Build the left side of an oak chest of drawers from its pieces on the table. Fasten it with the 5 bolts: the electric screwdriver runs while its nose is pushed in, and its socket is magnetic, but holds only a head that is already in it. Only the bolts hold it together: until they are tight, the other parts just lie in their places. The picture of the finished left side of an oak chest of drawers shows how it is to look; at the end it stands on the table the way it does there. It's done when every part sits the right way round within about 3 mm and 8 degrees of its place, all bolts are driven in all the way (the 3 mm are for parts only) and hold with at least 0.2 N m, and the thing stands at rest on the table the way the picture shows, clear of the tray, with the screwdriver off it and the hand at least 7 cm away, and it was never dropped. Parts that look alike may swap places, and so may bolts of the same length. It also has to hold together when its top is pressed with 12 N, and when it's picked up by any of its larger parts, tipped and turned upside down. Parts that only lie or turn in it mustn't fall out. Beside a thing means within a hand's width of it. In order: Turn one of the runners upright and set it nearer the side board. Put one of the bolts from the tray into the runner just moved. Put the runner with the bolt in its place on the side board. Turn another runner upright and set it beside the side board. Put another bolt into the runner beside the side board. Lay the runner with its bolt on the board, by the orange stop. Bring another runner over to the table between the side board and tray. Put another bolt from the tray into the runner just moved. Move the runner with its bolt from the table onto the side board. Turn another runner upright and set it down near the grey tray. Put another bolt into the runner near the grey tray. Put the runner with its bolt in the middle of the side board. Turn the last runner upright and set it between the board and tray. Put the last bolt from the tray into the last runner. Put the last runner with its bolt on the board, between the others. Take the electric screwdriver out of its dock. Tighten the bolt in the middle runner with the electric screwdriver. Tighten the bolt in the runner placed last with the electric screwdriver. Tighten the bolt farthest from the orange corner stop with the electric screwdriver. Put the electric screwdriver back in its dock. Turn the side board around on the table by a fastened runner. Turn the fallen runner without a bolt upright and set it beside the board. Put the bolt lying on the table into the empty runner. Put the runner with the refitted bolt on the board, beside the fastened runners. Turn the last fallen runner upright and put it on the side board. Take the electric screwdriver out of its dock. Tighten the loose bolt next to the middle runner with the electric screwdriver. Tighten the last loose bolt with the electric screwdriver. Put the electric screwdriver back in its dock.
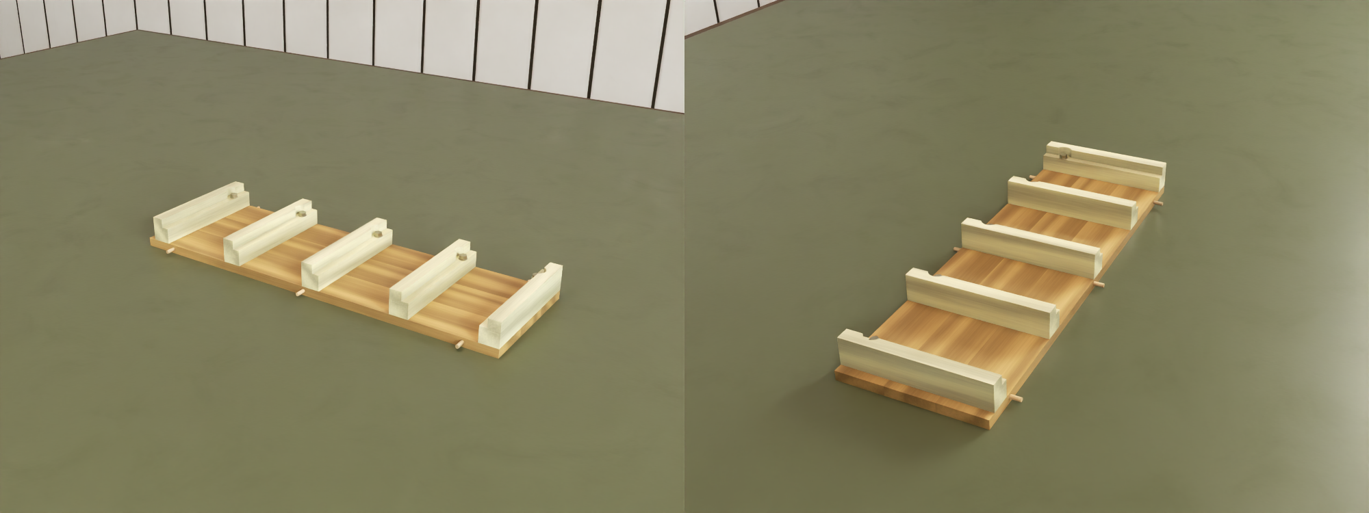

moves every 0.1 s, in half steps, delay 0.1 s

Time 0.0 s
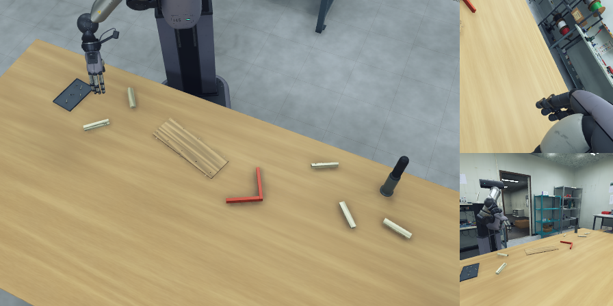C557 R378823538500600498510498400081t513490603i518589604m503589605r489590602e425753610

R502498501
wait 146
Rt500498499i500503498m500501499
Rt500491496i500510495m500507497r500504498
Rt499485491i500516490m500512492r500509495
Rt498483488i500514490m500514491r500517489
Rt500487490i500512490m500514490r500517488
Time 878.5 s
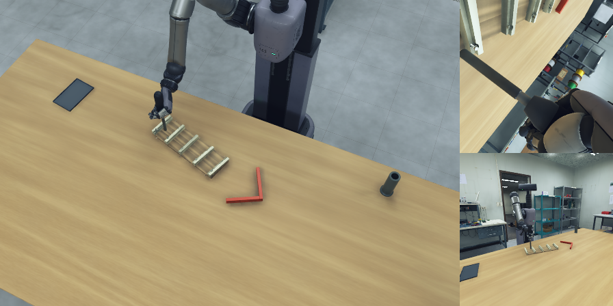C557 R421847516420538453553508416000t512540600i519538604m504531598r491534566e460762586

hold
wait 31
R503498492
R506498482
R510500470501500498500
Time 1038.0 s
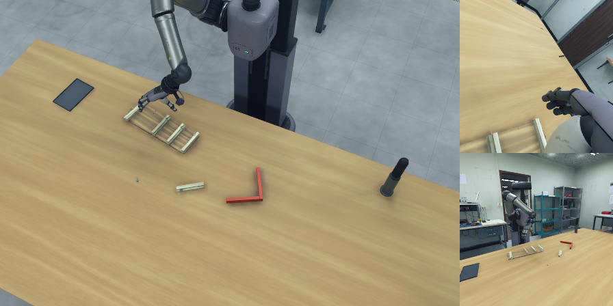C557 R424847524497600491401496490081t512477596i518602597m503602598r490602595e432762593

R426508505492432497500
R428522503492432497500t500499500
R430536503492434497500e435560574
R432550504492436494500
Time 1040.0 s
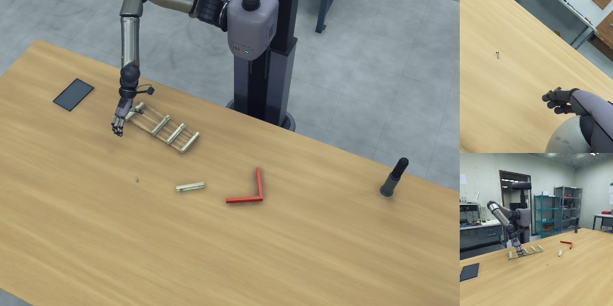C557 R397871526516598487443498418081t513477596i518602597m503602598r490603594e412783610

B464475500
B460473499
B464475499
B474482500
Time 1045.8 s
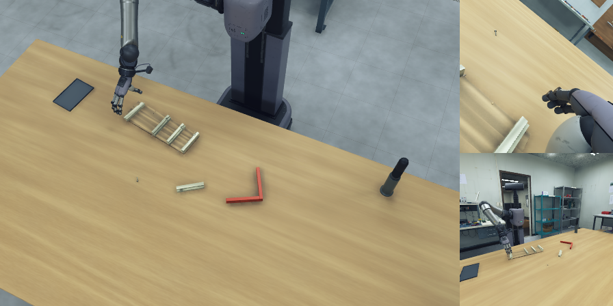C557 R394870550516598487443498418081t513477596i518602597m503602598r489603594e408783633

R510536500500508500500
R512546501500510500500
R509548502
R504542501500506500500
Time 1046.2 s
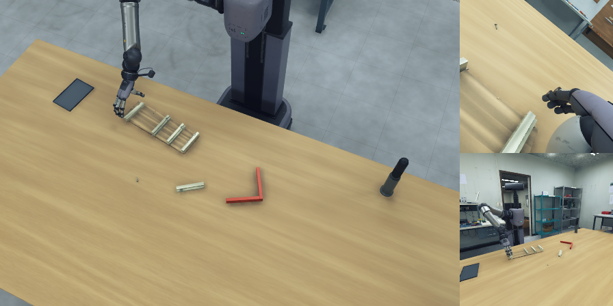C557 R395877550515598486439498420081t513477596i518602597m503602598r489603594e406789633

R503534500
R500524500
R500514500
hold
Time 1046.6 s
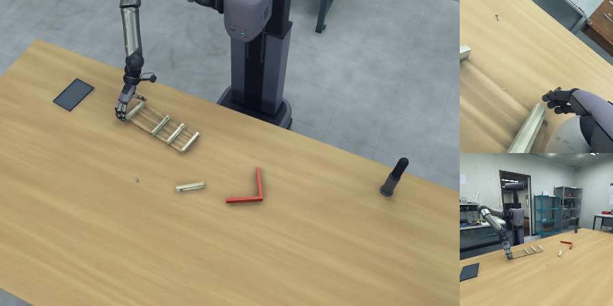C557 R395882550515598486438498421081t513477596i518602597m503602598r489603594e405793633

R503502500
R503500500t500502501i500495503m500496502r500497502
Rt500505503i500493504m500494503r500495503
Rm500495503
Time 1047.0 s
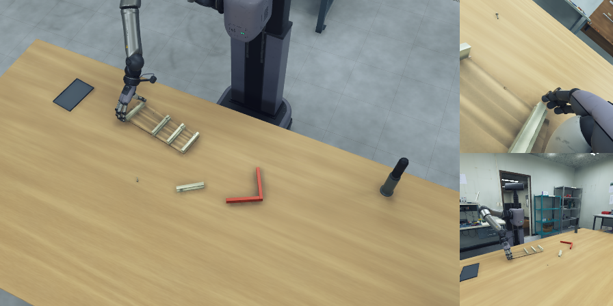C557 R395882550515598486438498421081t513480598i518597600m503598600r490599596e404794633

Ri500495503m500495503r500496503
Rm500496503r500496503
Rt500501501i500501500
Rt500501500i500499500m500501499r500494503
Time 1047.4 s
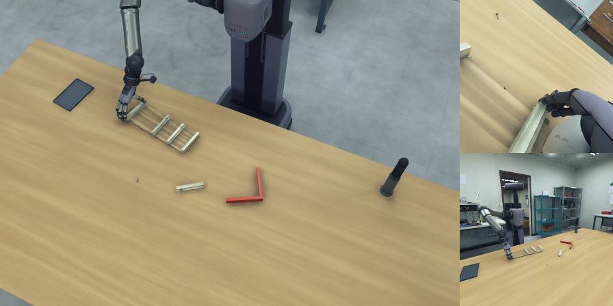C557 R395882550515598486438498421081t513482599i518595601m503594603r490595599e404794633

Rt500502501i500497501m500501499
Ri500495502m500499500r500496502
Rt500505502i500495502m500497501r500496501
hold
Rm500498501
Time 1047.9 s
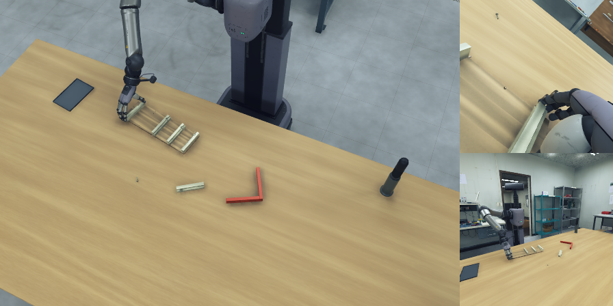C557 R395882550515598486438498421081t513484600i518594601m503594603r490588602e404794633

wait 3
Rt500503501i500495502
R503498500502500504500
R503498500506500509500
R505498496512500517500
R506496495518500523500t499502500
R509496494523500530500
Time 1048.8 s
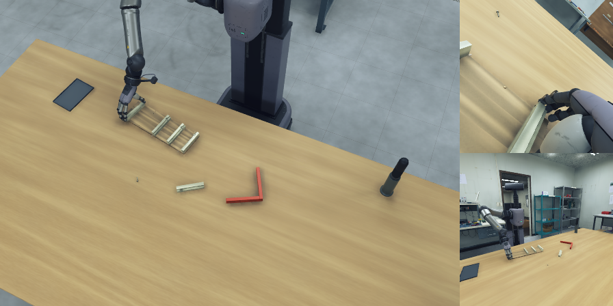C557 R395882550510599490438498421081t513484600i518594602m503594603r490588602e405792630

R510496493526500535500
R510496493530500537500
R512496491531500538500i499495502
R512496491533500540500t500503501
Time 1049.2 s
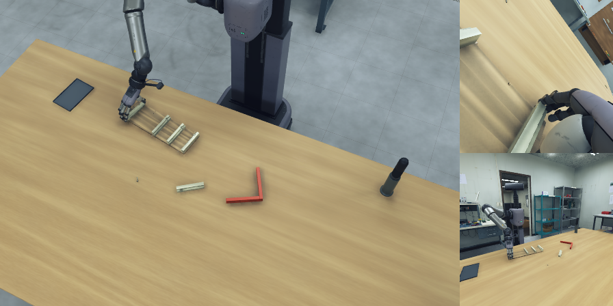C557 R396881549491599505439498421081t512484600i518594602m503594603r490588602e409788619

R512498491532500541500
R512500491530500540500
R512502494530500540500i500495502
R512502494531500538500
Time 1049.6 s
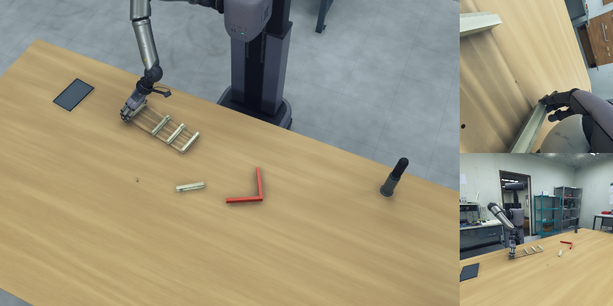C557 R397881548469593522439498421081t513484600i517594602m503594603r490588602e417786606

R512502494531500538500
R512504494531500538500
R509504494531500538500
R508504496528500536500
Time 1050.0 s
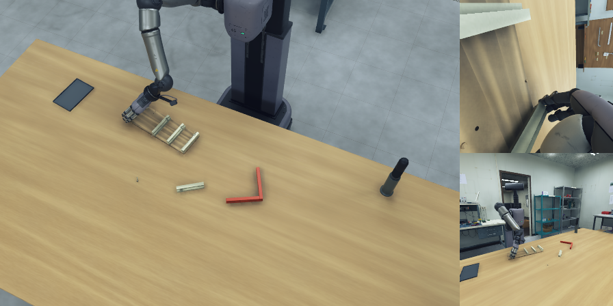C557 R398880548448577539439499421081t513484600i517594602m503594603r490588602e426787594

R508504496526500532500
R508504496522500527500
R506502495518500523500
R505502496512500517500t500501500i500497501m500499500
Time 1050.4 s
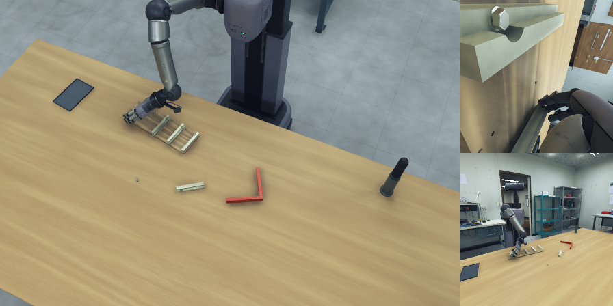C557 R399880547438563547439500421081t513484600i517594602m503594603r490588602e433792586

Rt500501500i500499500m500499500
Rt500499499i500502499m500501499r500502500
Rt499497499i500503498m500503498r500503500
Rt500496498i500504497m500504497r500504499
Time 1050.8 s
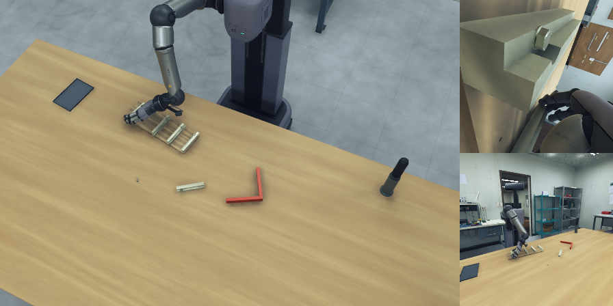C557 R399880547435557550439500420081t513483599i518595601m503595602r490589602e434793585

Rt500494497i500507495m500507496r500509495
Rt498496497i500506496r500509494
Rt500498499i500503498m500504498r500508495
R502498501r500506496
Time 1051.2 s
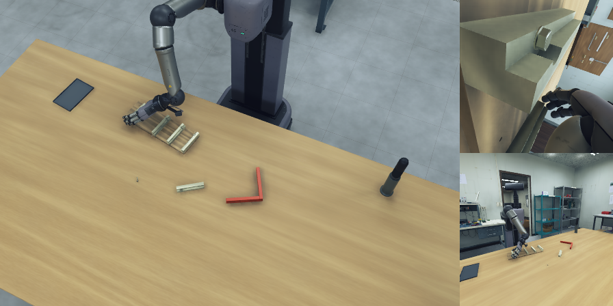C557 R399880547435557550439500420081t512477596i518602596m503601598r490598597e434793585

Rt501500500
hold
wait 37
R502490501
R502480501i500499501m500499501r500499501
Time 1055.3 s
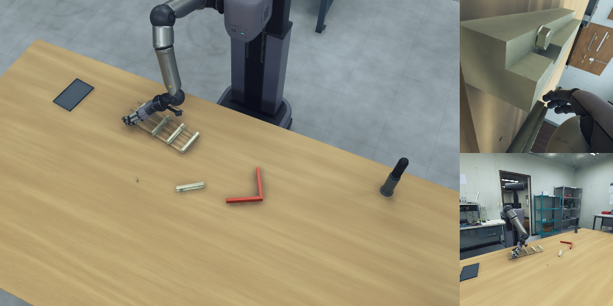C557 R399880547435557550439500420081t512477596i518602596m503602598r490603594e434793585

R502462501498502499500t500507505i500491506m500490506r500491506
R503448500498506496500t500512507i500488508m500487507r500488507e490466520
R502442494492518491500i500487507m500487505r500487506
R501444488485532484500t500509504i500486504m500488502r500488503
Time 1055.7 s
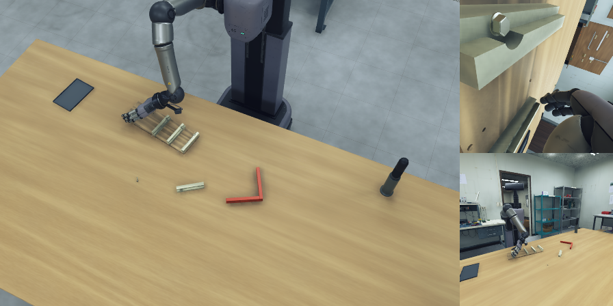C557 R399875547436558550438500422081t512485601i518593602m503592604r490594600e433788587

R500452483478544479500t500514503i500488502m500489501r500490501
R500460477472552477500t500512502i500490501m500487501r500487501
R501468476470556477500i500488500m500487500r500487500
R503474472467556480500t500510500i500489500m500488500r500488500
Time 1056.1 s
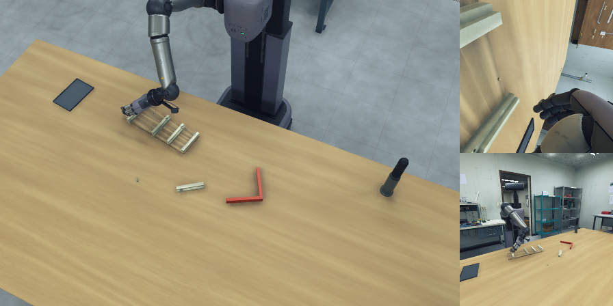C557 R400868544457571555421499439066t512499605i517578606m503577606r490579602e431787589

R503478472466556482500t500510500i500490500m500488500r500488500e490518500
R505482474464556485500t500509500i500490500m500490500r500489500
R505488474462558487500t500509500i500495500m500495500r500495500
R506492475462558491500t500509500i500495500m500497500r500496500
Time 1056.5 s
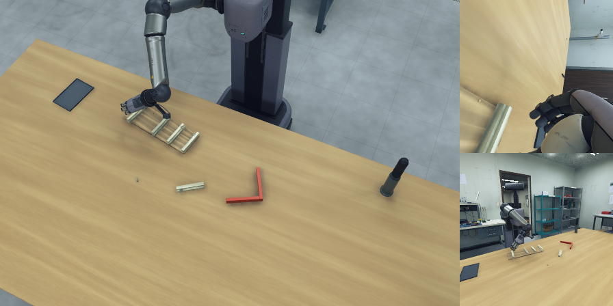C557 R401865540482585550406499467042t512509605i517565606m503563605r490564602e430789589

R508494473459558494500t500502499i500496499m500497499
R506498475460558497500t501511498i500490498m500495499
R506502475462556501500t502521494i500486497m500493498
R507504478462554504500t502523494i500487497m500494499e500518493
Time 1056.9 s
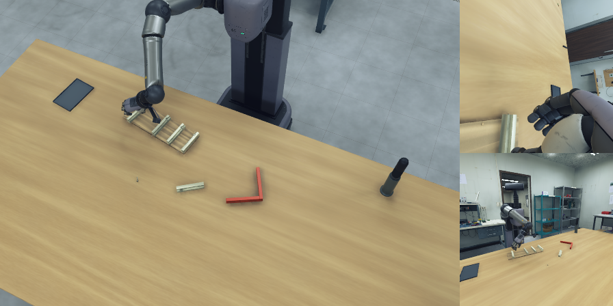C557 R403866535499595532400499500026t513519604i517557604m503559605r490562602e431792588

R507508480465550506500t499494501i500507501m500503501
R508508483467546508500
R508510486472542507500
R508510489477536508500i500504501
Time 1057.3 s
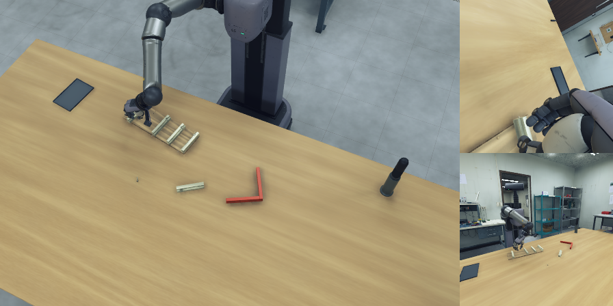C557 R404868531502599513404499529026t512521604i517559605m503560605r490562602e431794587

R506512492482528507500m500501500
R504514495485522506500
R504512498489516504500
R503506500
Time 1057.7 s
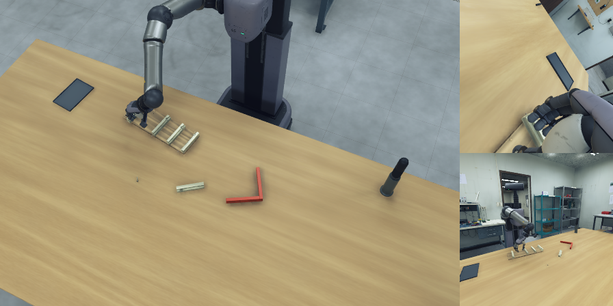C557 R405870529500600503410499544031t512517604i517561605m503561605r490562602e432796586

hold
hold
hold
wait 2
B497498500
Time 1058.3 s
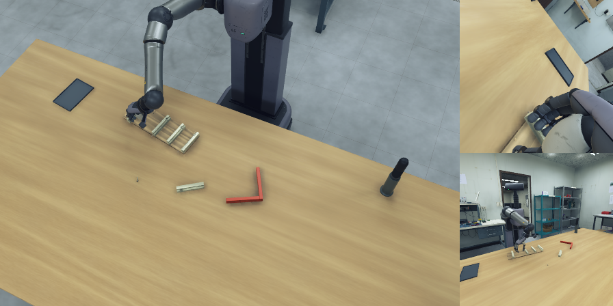C557 R405871529500600501411499546031t512517604i517561605m503561605r490562602e432796585

B488490500
B477480500
B469473500
B469473500
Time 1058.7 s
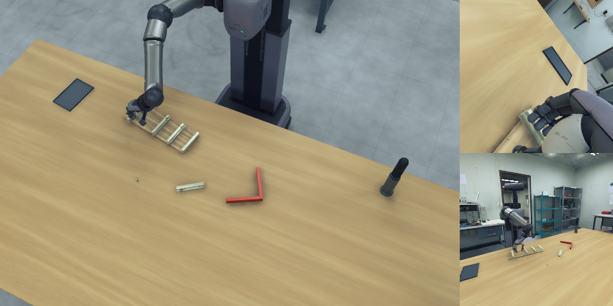C557 R404871537499600501411499546031t512517604i517561605m503561605r490562602e429795597

B476480500
B489490500
hold
R503502492502500501500
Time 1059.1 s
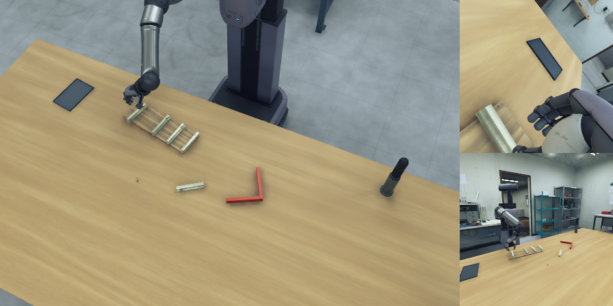C557 R401870549500600500411499546031t512517604i517561605m503561605r490562602e427796605

hold
hold
hold
hold
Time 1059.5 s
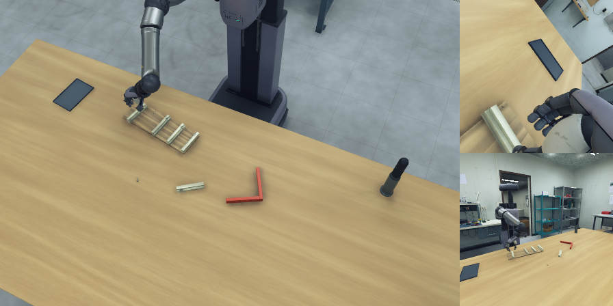C557 R401871548499600501411499546031t512517604i517561605m503561605r490562602e427796604

hold
hold
hold
hold
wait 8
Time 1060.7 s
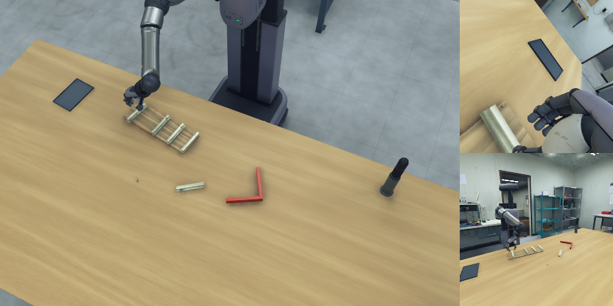C557 R401871548499600501411499546031t512517604i517561605m503561605r490562602e427796604

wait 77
R502500501
R502514501
R500528500500502500500
R502544501
R502550501
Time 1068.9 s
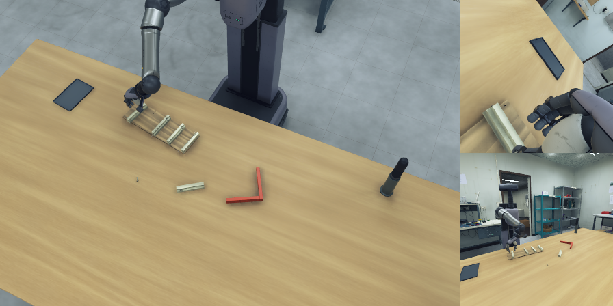C557 R400875548499600501412499547031t512517604i517561605m503561605r490562602e428798603

R503546502499502502500
R503534502
R503520502
hold
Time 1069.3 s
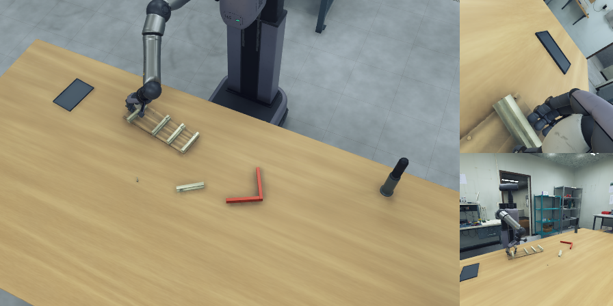C557 R401881548499600501412499548031t512517604i517561605m503561605r490562602e428802602

hold
Rt501504500i500496500m500496500r500496500
Rt501505500i500495500m500495500r500495500
Ri500495500m500495500r500495500
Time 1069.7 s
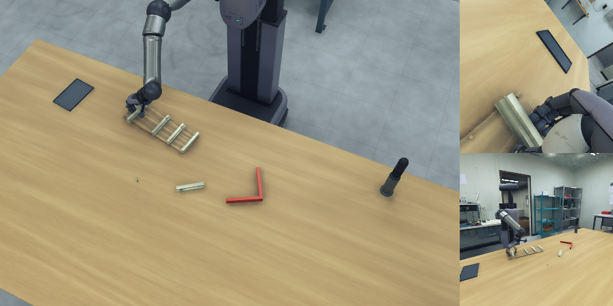C557 R400882548499600501412499548024t513521604i517558605m503557605r490558602e428802602

Rt500504500i500495500m500495500r500495500
Ri500495500m500495500r500495500
Rt500503500i500494500m500495500r500495500
R503498500t500503500i500494500m500495500r500495500
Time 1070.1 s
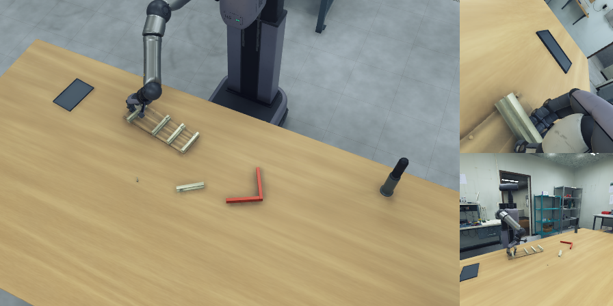C557 R400882548499600501412499548016t513524604i517553606m503552605r490553602e428802602

Rt500503500i500494500m500495500r500495500
Rt500499500i500498499m500495500r500495500
Rm500495500r500495500
Rt500503499i500496499m500500499r500494500
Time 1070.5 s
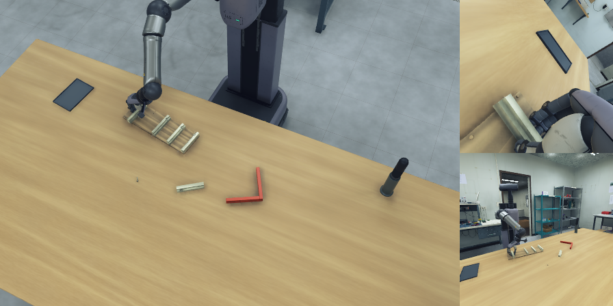C557 R401882548499600501412499548013t513523604i518549605m503547606r490547602e428802602

Rt501509498i500495499m500500499
Rt501513497i500492498m500499499
Rt501514497m500497499r500498499
Rr500497499
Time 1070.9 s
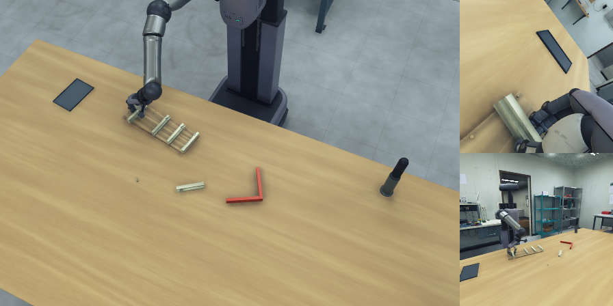C557 R401882548499600501412499548011t513524604i518548605m503547605r489544603e428802602

Rt500512497
hold
Rr501496498
hold
Rm501498499
Ri499492497r501497499
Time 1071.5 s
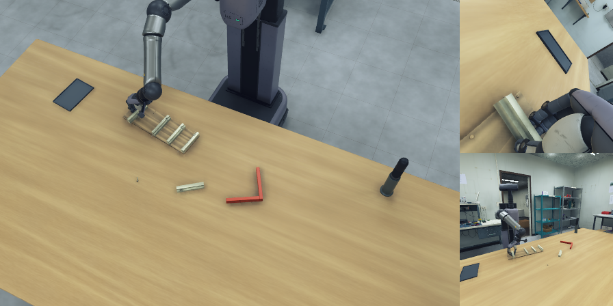C557 R401882548499600501412499548011t513524605i518548606m503547605r489544603e428802602

hold
hold
hold
hold
Rm500499499
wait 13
Rm500499500r500496498
hold
hold
hold
hold
